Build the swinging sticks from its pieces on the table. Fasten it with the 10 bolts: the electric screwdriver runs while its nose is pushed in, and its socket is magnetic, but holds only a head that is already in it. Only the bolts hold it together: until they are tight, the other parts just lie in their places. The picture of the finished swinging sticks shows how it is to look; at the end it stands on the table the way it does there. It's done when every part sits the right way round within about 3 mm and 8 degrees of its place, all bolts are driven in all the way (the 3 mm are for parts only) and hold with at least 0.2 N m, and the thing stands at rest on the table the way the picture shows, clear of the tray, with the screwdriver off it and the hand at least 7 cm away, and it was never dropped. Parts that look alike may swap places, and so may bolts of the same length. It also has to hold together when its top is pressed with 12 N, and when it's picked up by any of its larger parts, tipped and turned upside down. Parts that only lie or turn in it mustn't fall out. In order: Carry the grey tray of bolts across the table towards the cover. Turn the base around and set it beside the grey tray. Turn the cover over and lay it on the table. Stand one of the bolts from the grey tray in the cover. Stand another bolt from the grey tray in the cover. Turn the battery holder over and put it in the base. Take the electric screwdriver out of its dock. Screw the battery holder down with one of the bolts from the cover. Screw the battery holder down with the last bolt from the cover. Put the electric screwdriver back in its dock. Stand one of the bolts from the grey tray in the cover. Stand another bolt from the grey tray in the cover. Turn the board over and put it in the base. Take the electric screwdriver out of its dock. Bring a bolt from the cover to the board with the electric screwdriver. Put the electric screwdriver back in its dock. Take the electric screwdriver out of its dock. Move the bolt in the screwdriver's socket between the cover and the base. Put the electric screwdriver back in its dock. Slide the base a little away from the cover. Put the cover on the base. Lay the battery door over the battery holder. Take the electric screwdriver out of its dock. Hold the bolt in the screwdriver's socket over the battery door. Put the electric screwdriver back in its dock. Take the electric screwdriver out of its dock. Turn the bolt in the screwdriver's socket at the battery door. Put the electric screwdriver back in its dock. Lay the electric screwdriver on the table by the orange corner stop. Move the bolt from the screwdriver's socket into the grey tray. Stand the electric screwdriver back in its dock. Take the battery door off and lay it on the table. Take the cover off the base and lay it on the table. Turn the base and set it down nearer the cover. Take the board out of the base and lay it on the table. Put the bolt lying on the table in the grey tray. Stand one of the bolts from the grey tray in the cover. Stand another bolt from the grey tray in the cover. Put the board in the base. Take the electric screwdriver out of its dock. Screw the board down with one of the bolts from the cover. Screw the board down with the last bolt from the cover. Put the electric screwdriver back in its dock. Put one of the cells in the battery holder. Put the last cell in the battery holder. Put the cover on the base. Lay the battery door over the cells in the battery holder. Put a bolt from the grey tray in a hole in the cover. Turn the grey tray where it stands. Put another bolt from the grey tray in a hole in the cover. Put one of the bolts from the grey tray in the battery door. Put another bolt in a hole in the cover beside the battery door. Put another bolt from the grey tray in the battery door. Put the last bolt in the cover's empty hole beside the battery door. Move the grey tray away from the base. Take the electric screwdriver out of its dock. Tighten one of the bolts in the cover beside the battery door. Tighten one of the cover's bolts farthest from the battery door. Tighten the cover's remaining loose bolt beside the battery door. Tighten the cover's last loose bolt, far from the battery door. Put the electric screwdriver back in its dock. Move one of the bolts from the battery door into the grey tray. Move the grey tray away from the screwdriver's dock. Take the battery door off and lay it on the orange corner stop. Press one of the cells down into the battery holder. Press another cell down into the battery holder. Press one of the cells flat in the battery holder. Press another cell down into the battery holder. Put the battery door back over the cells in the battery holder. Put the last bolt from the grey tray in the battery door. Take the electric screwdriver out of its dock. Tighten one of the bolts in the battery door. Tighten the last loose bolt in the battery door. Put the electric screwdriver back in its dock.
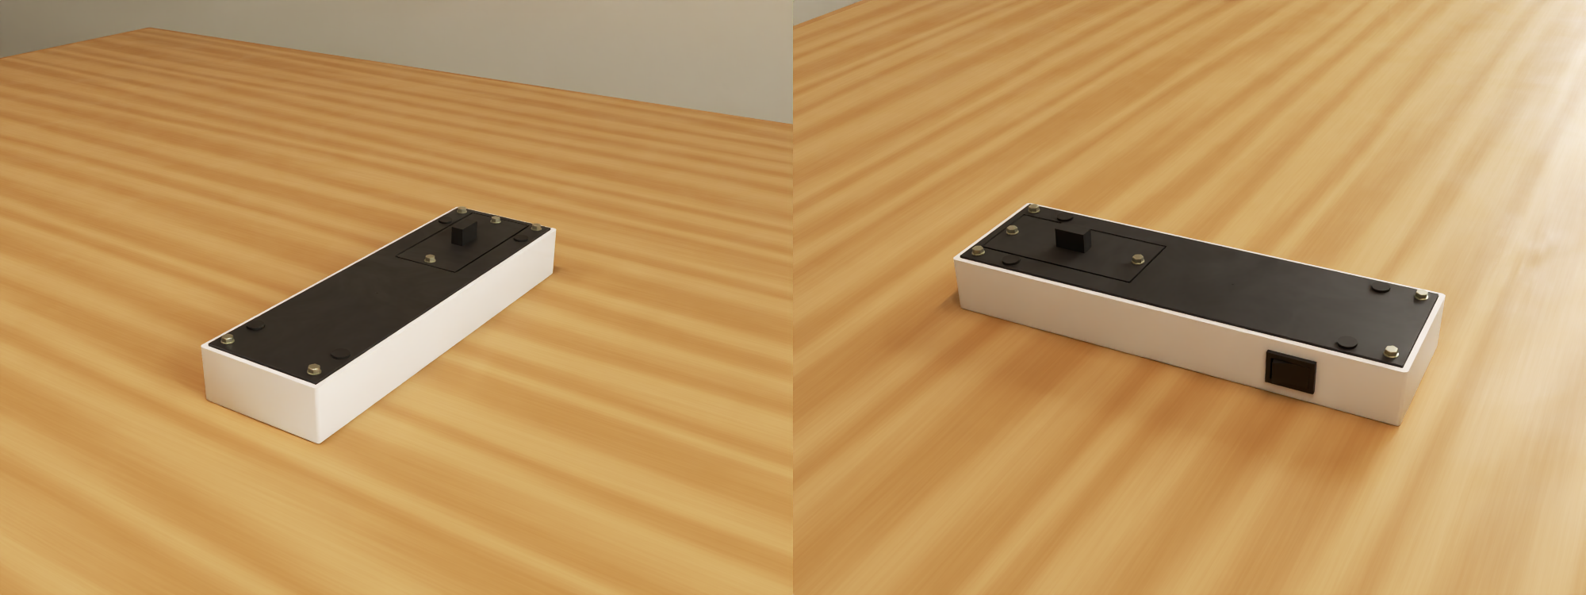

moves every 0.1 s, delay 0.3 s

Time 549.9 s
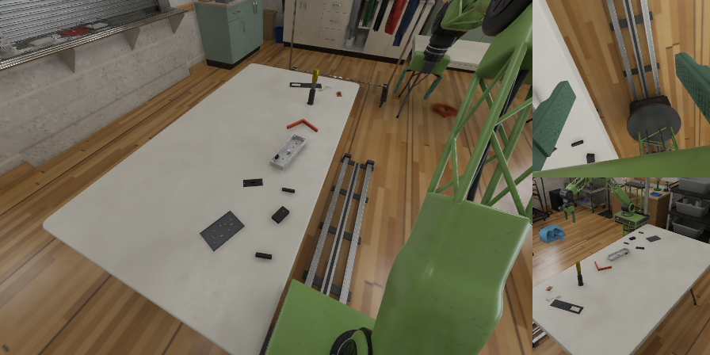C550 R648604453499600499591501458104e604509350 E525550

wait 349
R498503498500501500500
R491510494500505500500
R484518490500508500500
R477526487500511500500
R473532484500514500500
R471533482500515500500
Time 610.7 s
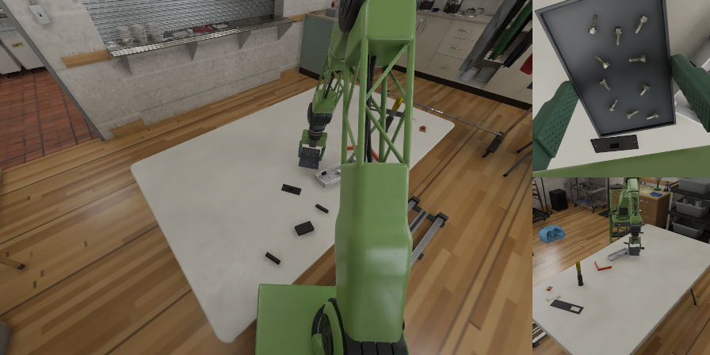C548 R554674444500600499597500476096e553511383 E502548

B525469513
B521473511
B517477509
B514482507
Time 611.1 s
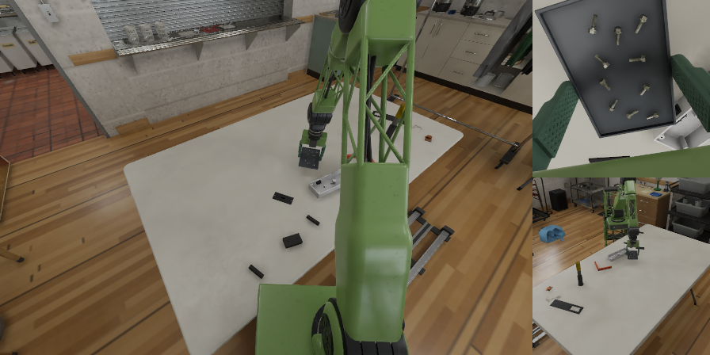C548 R554674444500600499597500476096e553511383 E502548

B511486506
B507491504
hold
B501497501
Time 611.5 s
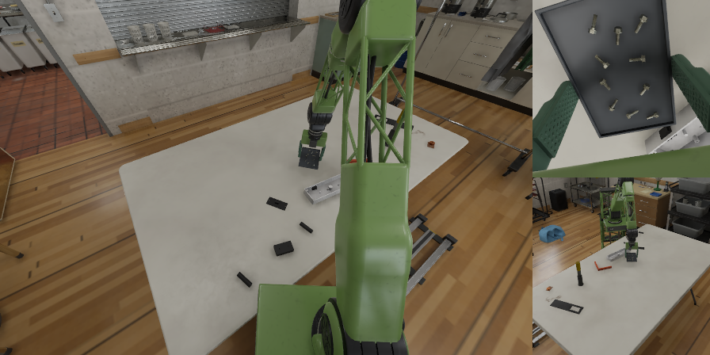C548 R554674444500600499597500476096e553511383 E502548

B504494502
B509489504
B511484506
B515479508
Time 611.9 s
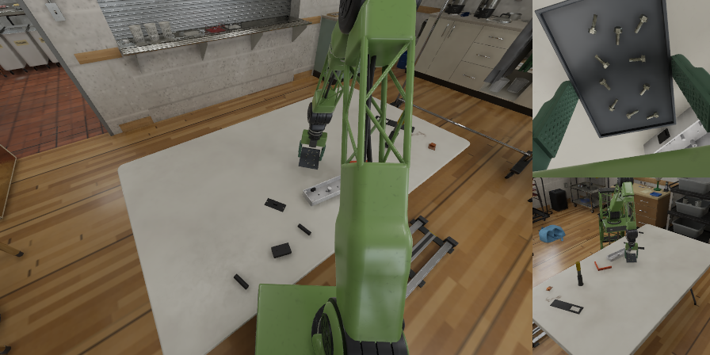C548 R554674444500600499597500476096e553511383 E502548

B518475510
B521470512
B524466514
B526461515
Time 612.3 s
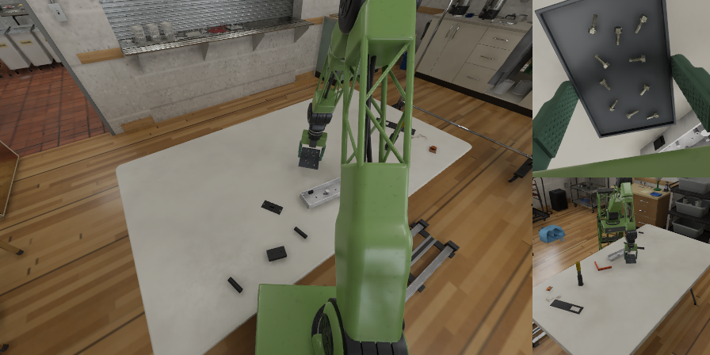C548 R554674444500600499597500476096e553511383 E502548

B527457517
B529454518
B531451519
B532447520
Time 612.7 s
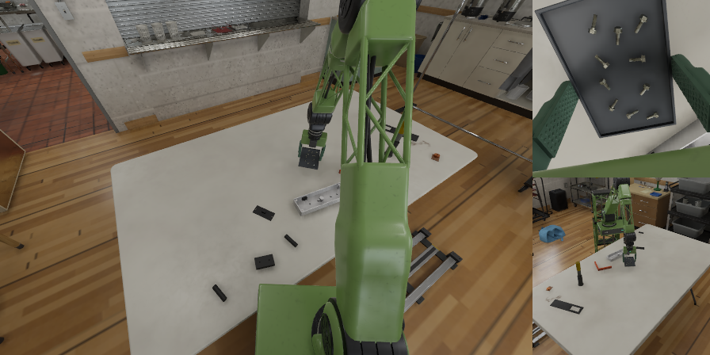C548 R554674444500600499597500476096e553511383 E502548

B533443521
B533441522
B532439522
B532438522
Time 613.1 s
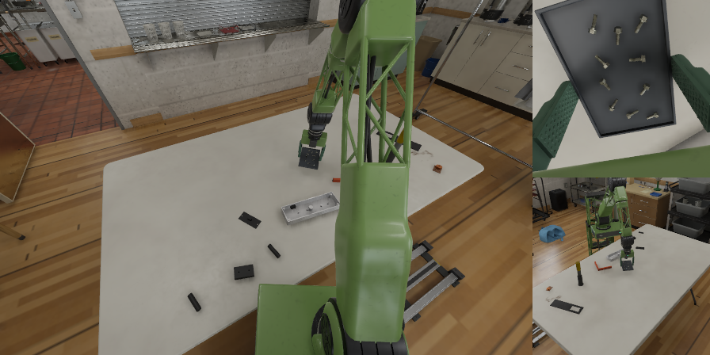C548 R554674444500600499597500476096e553511383 E502548

B532436523
B530435523
B529435523
B528436523
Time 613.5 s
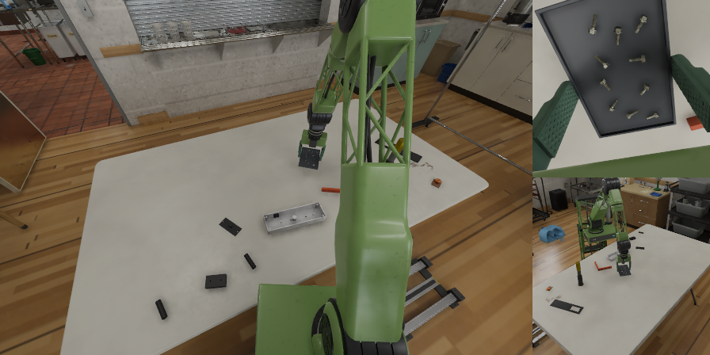C548 R554674444500600499597500476096e552511383 E502548

B526436522
B523437521
B522440521
B521443520
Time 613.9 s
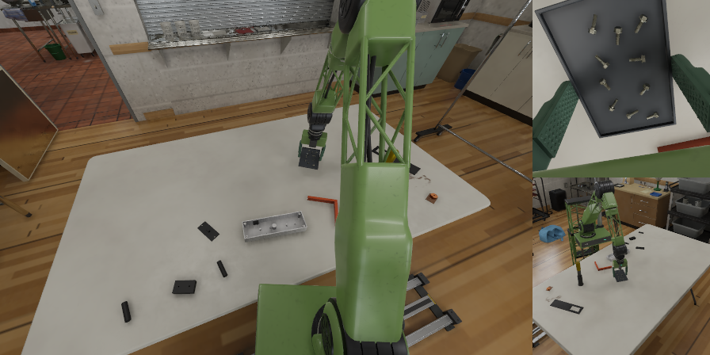C548 R554674444500600499597500476096e553511383 E502548

B518445519
B516448517
B514452516
B512457515
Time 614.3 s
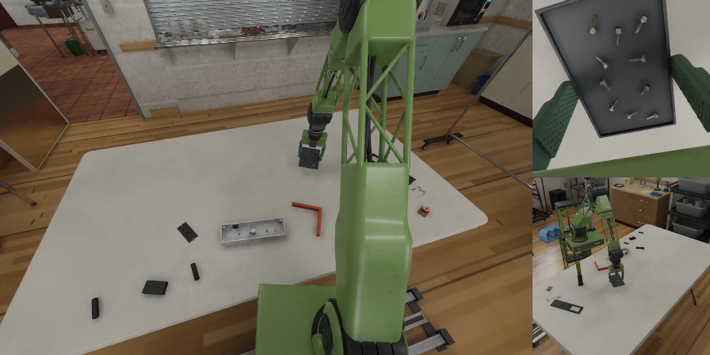C548 R554674444500600499597500476096e553511383 E502548

B511462513
B508466511
B507471510
B506477508
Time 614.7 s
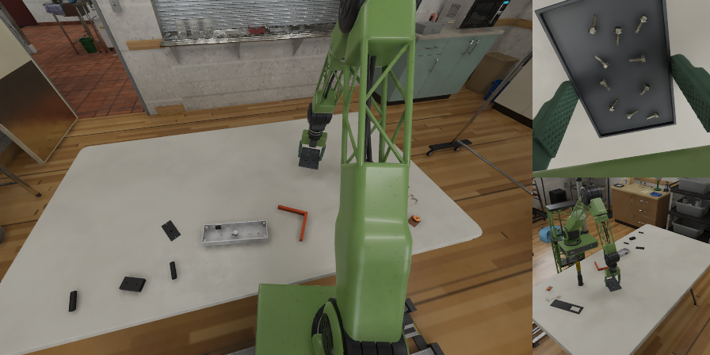C548 R554674444500600499597500476096e552511383 E502548

B504483506
B503488504
hold
hold
